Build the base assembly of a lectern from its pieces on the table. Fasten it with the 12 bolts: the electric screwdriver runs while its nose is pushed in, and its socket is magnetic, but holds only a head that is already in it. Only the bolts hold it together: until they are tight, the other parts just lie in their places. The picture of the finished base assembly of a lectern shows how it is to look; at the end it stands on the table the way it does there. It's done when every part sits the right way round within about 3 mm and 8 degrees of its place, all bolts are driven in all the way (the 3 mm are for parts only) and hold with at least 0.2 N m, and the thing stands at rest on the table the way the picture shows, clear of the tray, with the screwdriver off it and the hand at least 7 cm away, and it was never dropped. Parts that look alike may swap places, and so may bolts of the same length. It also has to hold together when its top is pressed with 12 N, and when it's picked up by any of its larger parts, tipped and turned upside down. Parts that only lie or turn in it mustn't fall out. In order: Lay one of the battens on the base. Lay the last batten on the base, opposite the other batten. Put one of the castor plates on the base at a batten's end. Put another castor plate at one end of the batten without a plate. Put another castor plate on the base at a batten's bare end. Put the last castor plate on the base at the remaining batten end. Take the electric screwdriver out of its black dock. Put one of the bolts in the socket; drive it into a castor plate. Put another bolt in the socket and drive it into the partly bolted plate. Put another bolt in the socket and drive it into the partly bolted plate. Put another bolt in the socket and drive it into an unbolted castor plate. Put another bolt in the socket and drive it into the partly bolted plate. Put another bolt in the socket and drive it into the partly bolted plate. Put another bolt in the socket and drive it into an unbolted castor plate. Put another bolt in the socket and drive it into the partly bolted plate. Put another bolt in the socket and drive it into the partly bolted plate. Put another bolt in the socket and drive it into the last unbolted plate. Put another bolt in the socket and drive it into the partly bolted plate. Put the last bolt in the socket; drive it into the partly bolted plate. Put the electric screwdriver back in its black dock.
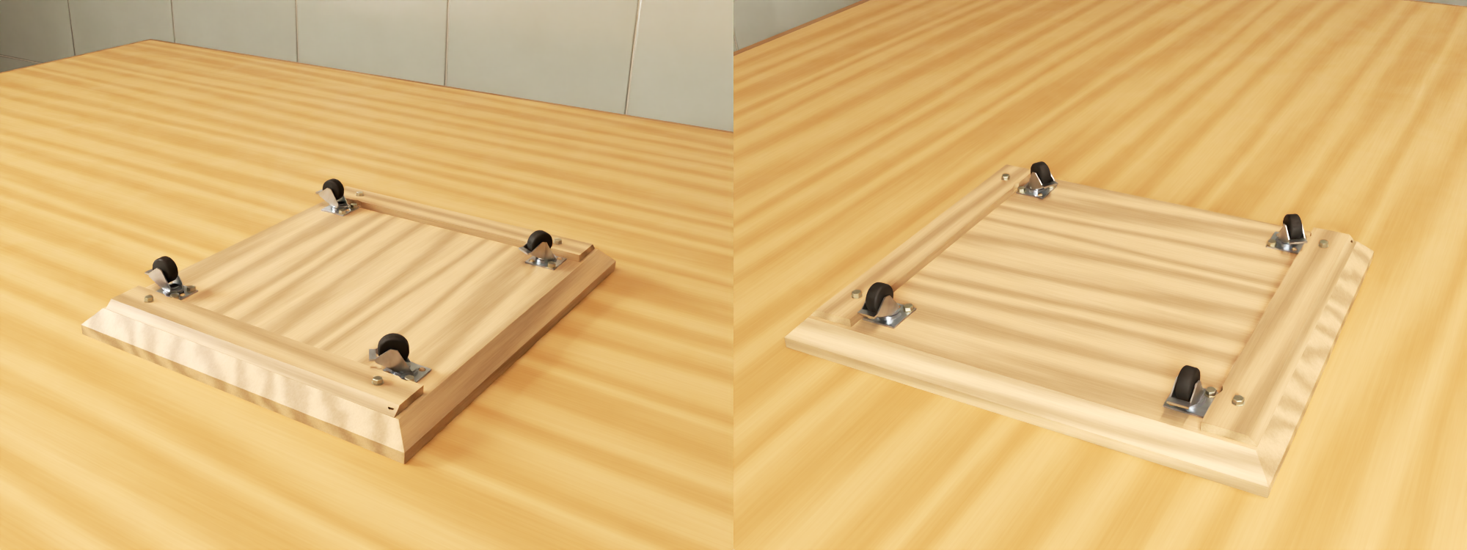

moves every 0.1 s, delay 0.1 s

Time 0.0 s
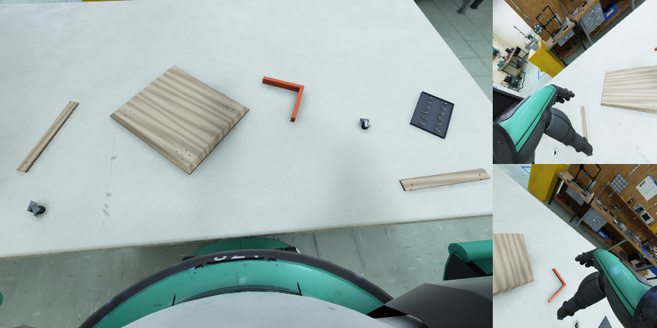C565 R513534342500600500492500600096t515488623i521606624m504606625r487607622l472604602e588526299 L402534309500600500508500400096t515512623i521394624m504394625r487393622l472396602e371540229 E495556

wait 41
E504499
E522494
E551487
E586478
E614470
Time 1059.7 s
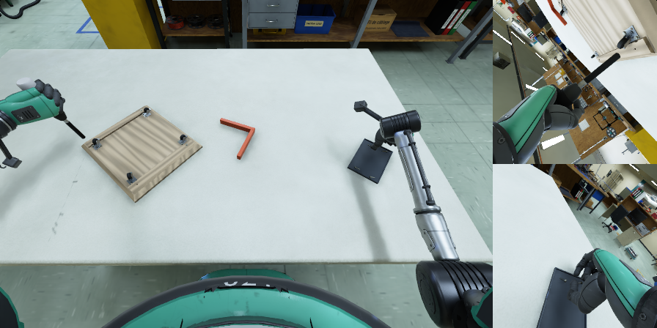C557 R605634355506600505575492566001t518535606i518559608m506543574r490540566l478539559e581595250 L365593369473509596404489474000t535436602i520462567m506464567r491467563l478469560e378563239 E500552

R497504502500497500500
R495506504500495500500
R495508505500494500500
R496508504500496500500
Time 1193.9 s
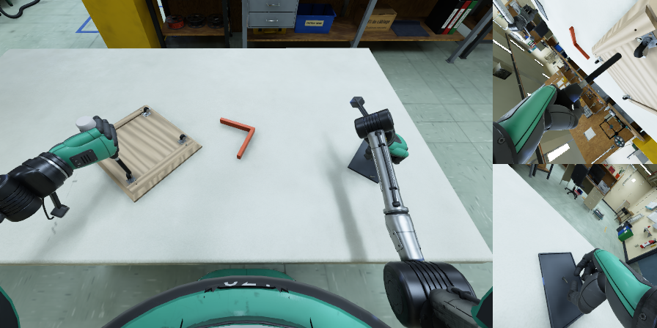C557 R599634342508600502598492517002t518534606i518559608m506544574r490540566l478539560e569598251 L413592337474508596405483476000t535436602i520462567m505463567r490467562l478468559e380561207 E500552

R500505502500507500500
R499508503499511500500e495496514
R499509503499512500500e499494515
R500508502500508500500 Lr499491494
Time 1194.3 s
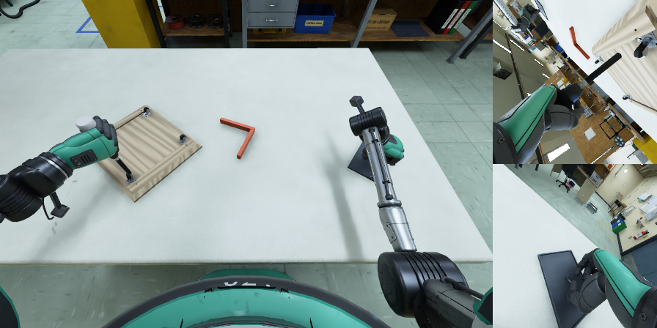C557 R599637343508600500600492503002t518534606i518559608m506544574r490540566l478539560e568597256 L413592337474508596405483475000t535436602i520462567m505463567r490467562l478468559e380561207 E500552

R501506501500504500500e504497504
R501504500
R501503500
hold
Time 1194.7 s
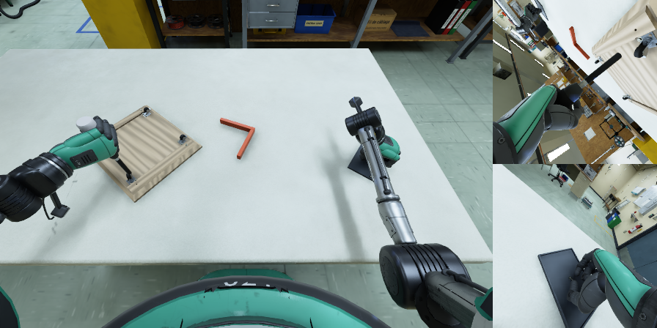C557 R599639343508600500600492499002t518534606i518559608m506544574r490540566l478539560e569596257 L413592337474508596405483476000t535436602i520462567m505463567r491467562l478468559e380561207 E500552

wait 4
Lr500491493
R500501500
R500502500
R500503499
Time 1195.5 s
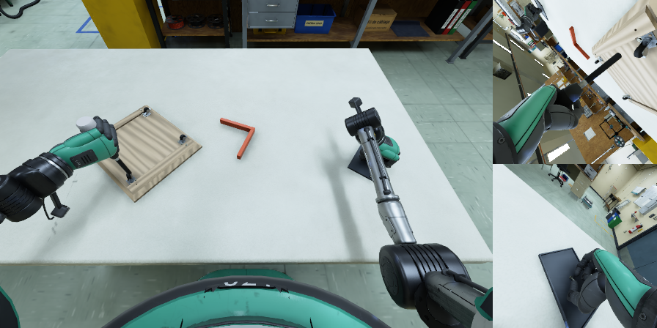C557 R599640343508600500600492499002t518534606i518559608m506544574r490540566l478539560e569596257 L413592337474508596405483476000t535436602i520462566m505463567r491467562l478468559e380561207 E500552

R500503499 Lr499491494
R500503500
R500504500
hold
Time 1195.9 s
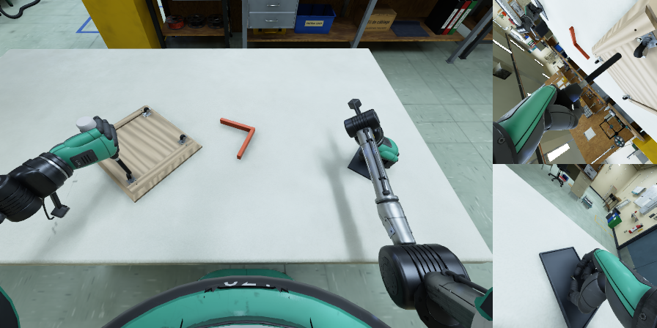C557 R599641343508600500600492499002t517535606i518559608m506544574r490540566l478539560e569596258 L413592337474508596405483476000t535436602i520462567m505463567r491467562l478468559e380561207 E500552

Rt500501501i500498500 Lr498491494
Rt500501500i500498499r500500499
Rt501503499i501496498m500500498r500501498l501500498
Rt501505498i501494497m500500497r500500497
Rm500500497r500500497l501500497
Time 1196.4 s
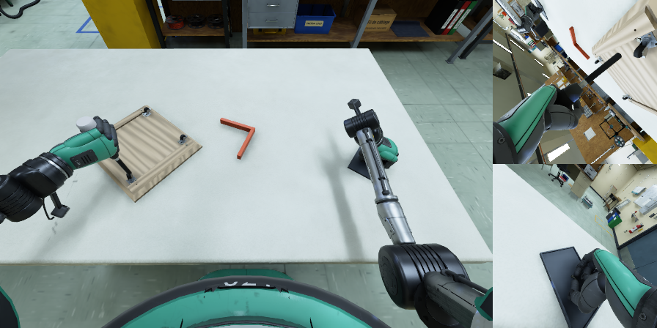C557 R599641343508600500600492499000t517537604i519556607m506544573r490541565l479539559e569596257 L413592337474508596405483475000t535436602i520462567m505463567r490467562l478468559e380561207 E500552

Rm500500497r500500497
R501499500t500502500i500498500m500500497r500500497l500500498
R501501500m500500497r500500497l500500498 Li501492490
R500502500t500503500i500497499m500500497l500500498
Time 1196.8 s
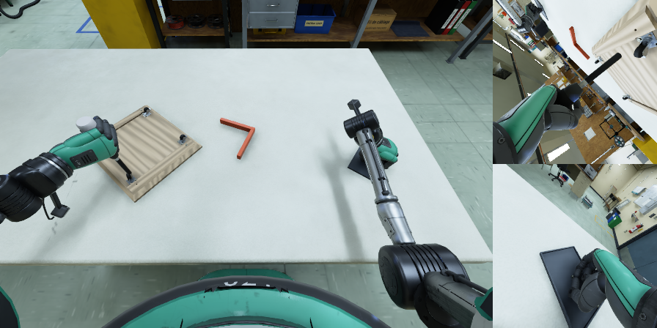C557 R599641343508600500600492499000t518540604i519554606m507544569r490540561l479540556e569596257 L413592337474508596405483475000t535436602i520462567m505463567r490467562l478468559e380561207 E500552

R500505499m500500497r500501497l500501498
Ri501496499m500500497l500501498
R500504499t501503499m500500497r500501497l500501498 Lr499491493
Rt500502500i500497499m500501498r500501498l500501498
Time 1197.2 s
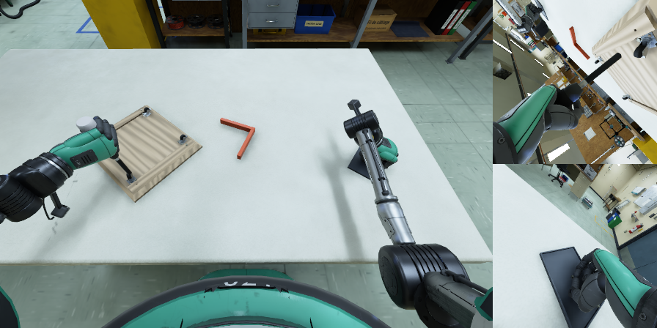C557 R599641343508600500600492499000t518540604i519554606m507544565r490541558l479541553e569596258 L413592337474508596405483476000t535436602i520462567m505463567r490467562l478468559e380561207 E500552

Rt500501501i500499500
R500503500m500500501r500501501l500500501
Rm500500502
Rm500500503r500500502
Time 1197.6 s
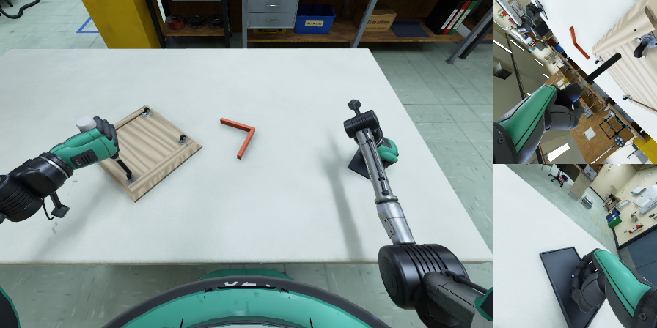C557 R599641343508600500600492499000t518540604i519554606m507544564r490542557l478541552e569596258 L413592337474508596405483475000t535436602i520462567m505463567r491467562l478468559e380561207 E500552

hold
Rl501499501
Li500492490
hold
Re466505502
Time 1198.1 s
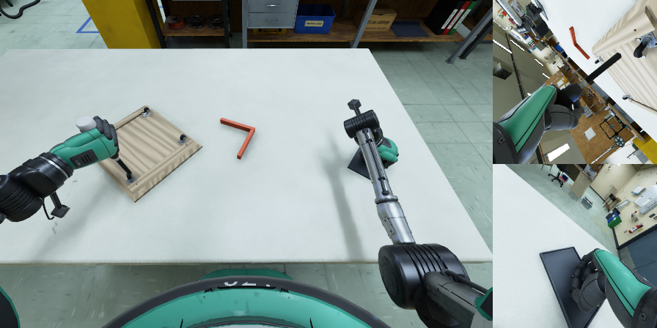C557 R599641343508600500600492499000t518540604i519554606m507544567r490542559l479540554e569596258 L413592337474508596405483475000t535436602i520462567m505463567r491467562l478468559e380561207 E500552

Lm500491495
R499502498t501502500i500497499
R500499499l500501500e505500499
R500495499t501503499i501495498m500500499r500501499l500501499 Lr499491494
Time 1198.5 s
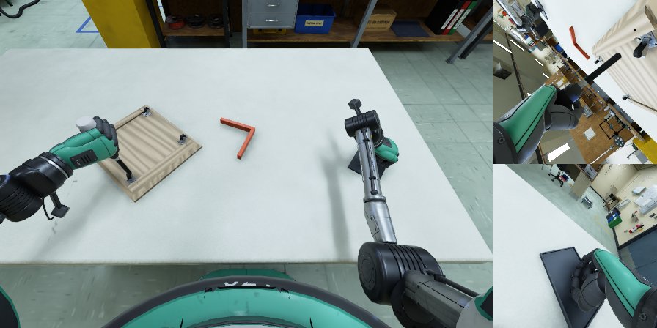C557 R599641343508600500600492499000t518540605i519554607m507544567r490542559l479540554e561598258 L413592337474508596405483475000t535436602i520462567m506463567r491467562l478468559e380561207 E500552

R501492500t500504498m500500498r500501498l500501498e508499499
R500493500i501495498m500500497
Rt500505498r500501498l500501498
hold
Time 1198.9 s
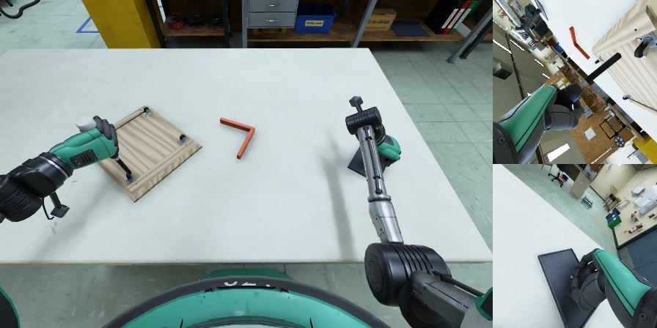C557 R599638343508600500600492499000t518540605i519553607m507544564r490543557l478541552e563597258 L413592337474508596405483476000t535436602i520462567m506463567r491467562l478468559e380561207 E500552

Ri501495497m500501499 Ll499490489
Li500493489
hold
hold
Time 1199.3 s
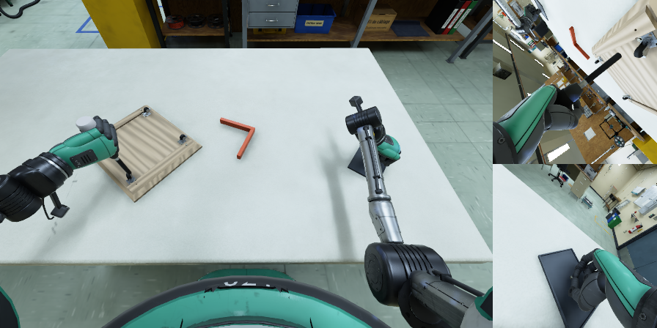C557 R599638343508600500600492499000t518540606i520553607m507545563r490543556l478542551e563597258 L413592337474508596405483476000t535436602i520462567m506463567r491467562l478468560e380561207 E500552

hold
Lm499492494
L500498500
R500496499e505499499 L500491499
R500492499 L501482498m500492494l500490488
R500488499501500501500e513499498 L506473499500501498500
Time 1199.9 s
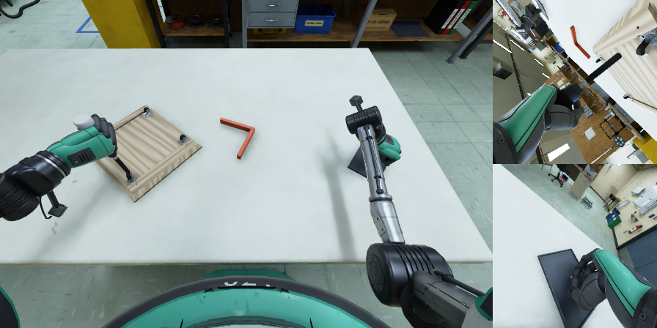C557 R599637343508600500600492499000t518540606i520553607m507545563r490543556l478542551e564597258 L413588336474508596404483476000t535436602i520462567m505463567r491467562l478468560e379558207 E500552

R498485498502498502500e516499495 L513470501501502497500
R493485497503494503500 L524479502502505494500
R487486497505489505500 L533490502502507492500
R483489495507487507500 L536495503502507491500
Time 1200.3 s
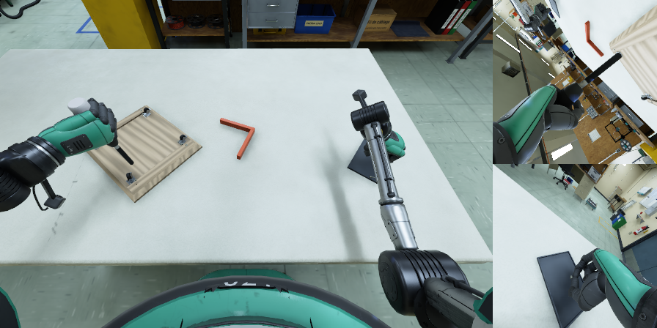C557 R595631342503600505600496508000t518540606i520553607m507545563r490543556l478542551e568598253 L423580337481508598402492482000t535436602i520462567m505463567r491467562l478468559e377556209 E500552

R482490494508486508500t501505497 L536496503503508491500
R481492494508485508500 L537497503503508491500
R481493494509484508500 L537497504502508491500
R481493494509484509500 L538496503502508491500
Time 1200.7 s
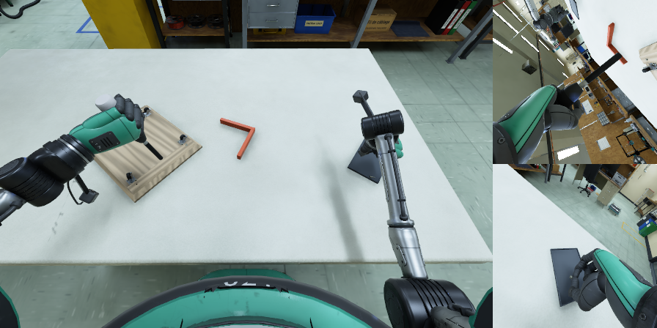C557 R586627340489598517595505530000t518540606i520553607m507545563r490543556l478542551e569601241 L439578339493505600400505492000t535436602i520462567m505463567r491467562l478468559e380566215 E500552

R481493494509484509500e507502474 L538495503503508491500
R482493494509484508500 L538495502503508491500
R482494494509484508500 L538497502502509491500
R481494495509484509500 L538498502502509491500
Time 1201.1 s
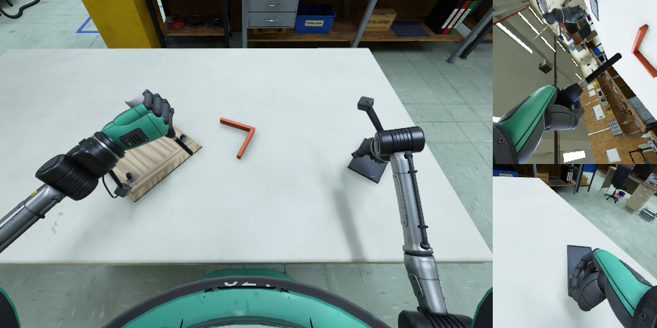C557 R578624338473593525584511553000t518540606i520553607m507545563r490543556l478542551e571601230 L456576340504501600402519504000t535436602i520462566m505463567r491467562l478468559e386576221 E500552

R480494495508484509500 L537497503503508491500
R481494495508484508500e514495481 L536497503503508491500
R482494496509484508500 L536497503502508491500
R482495496509484509500 L537497503502508492500
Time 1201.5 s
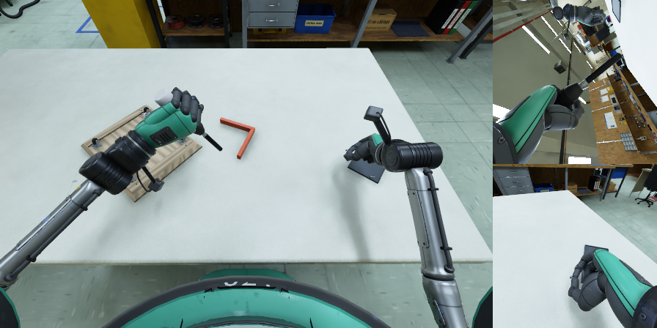C557 R568621336456585527567512573000t518540606i520553607m507545563r490543556l478542551e576600222 L472575342515495599406531516000t535436602i520462566m505463567r491467562l478468559e395586228 E500552

R481495495509484509500 L538497504502508492500r499491493
R481495495509484509500 L537496504502509491500
R481494496509485509500 L537495504502509491500
R481495496508485509500 L537495504503508491500
